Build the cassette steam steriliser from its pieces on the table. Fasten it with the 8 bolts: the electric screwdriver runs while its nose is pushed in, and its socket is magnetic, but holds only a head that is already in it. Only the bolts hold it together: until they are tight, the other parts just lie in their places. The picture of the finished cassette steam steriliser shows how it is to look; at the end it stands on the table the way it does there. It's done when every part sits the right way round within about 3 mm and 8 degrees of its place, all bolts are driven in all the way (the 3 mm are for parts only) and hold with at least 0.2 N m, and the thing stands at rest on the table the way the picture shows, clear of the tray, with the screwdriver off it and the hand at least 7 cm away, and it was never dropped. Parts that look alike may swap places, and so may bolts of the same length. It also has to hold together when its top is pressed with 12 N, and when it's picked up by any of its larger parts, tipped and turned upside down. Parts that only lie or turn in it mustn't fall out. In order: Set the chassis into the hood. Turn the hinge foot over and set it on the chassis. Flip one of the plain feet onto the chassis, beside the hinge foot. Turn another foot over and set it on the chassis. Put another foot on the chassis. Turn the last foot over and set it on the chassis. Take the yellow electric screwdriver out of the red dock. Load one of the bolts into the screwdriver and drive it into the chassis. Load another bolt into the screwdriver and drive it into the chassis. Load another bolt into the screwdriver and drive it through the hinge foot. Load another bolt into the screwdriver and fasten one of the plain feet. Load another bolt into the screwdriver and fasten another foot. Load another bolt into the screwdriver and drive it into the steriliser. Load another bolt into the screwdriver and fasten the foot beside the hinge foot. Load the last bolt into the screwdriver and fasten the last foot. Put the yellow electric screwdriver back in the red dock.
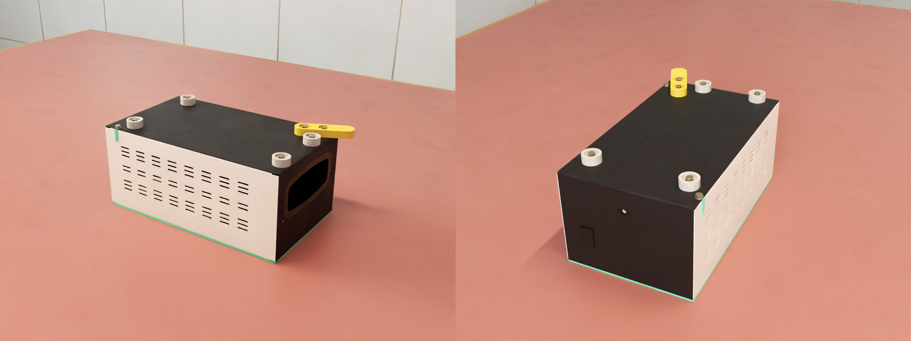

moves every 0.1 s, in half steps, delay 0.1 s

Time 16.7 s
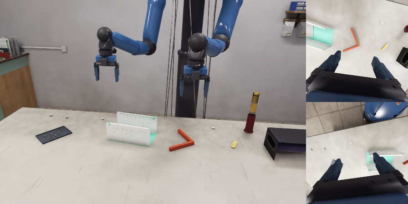C523 R441592536499600500600501490094e493557593 L547592486500600501599500490094e588544554

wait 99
R508498497498500498460 L506498502500498500500
R519498491492498497460 L516494505498496500500
R537496481484496495460 L533490512494492500500
R558494468475494490500 L553484518492488503500
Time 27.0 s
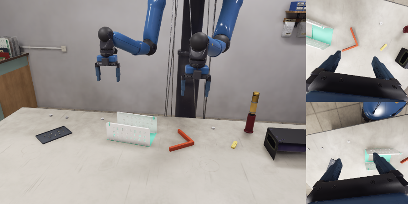C523 R444591534501600495600499491094e494557593 L550591487500600500600500492094e589545555

R577490459469492484500 L572480523490482503500
R591486452465490480460 L584480526488480501500
R599486449464490476469 L588480530488478501500
R599486447468492470500 L588478530488478503500
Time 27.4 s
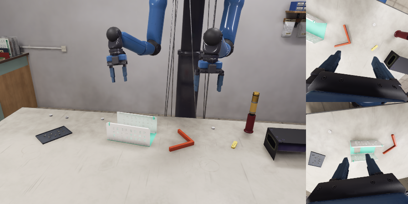C523 R462589525514595472599485500044e500558599 L566587492499600491600502506094e598552565

R598486445472494466500 L590478528488478503500
R599484447475494464500 L590478528486478501500
R599484453479494461500 L586476530486478501500
R601484455481494457500 L586476532488478501500
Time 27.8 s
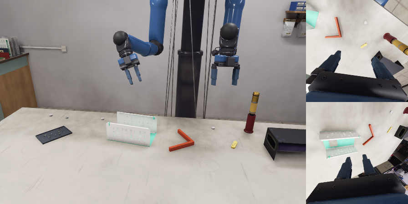C523 R484586513539581456592462510035e504559603 L586582499499598481597506523094e608557579

R601484455485494455500 L586478530488478501500
R599484455489494453500 L584480528488478501500
R597482455493494452500 L586480528488478501500
R595482457499496450500 L588478528488478501500
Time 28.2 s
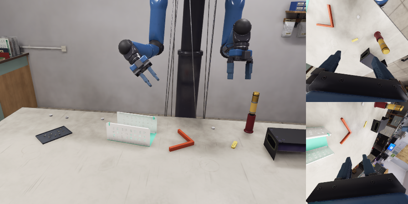C523 R507583503565558451573434518035e504559603 L605577506501596471592510538094e613559591

R595482459503496450500 L584478524488480501500
R595480457507496449500 L580480521488482501500
R595480457513496449500 L563484516490484501500
R595480455517496449500 L541490511494490500500
